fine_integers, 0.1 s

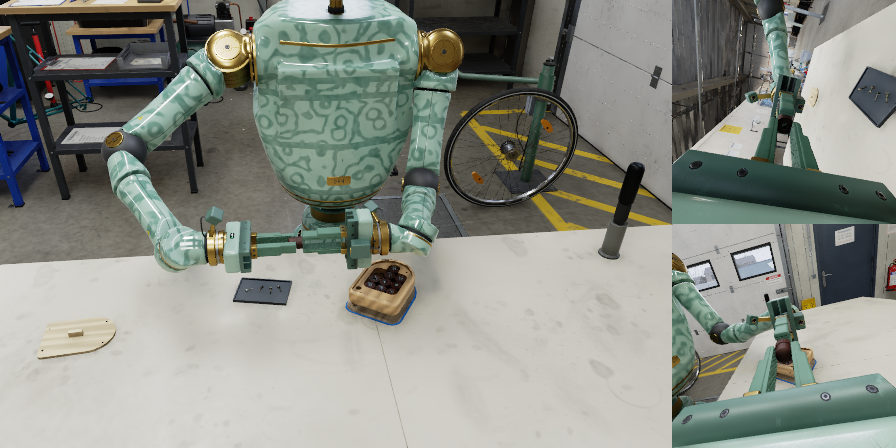R 475 -133 165, 0 100 0, 100 0 0, 20. L 476 -97 166, -1 -100 0, 1 0 -100, 18. Camera 1355 -145 756, -84 10 -53, 11 99 0
47549,-13322,16497,-12092,-12129,-12105,2015,47582,-9677,16571,-167,-22252,22161,1821

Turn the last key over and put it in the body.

47536,-13289,16504,-12084,-12127,-12104,1345,47590,-9863,16556,-155,-22252,22166,964
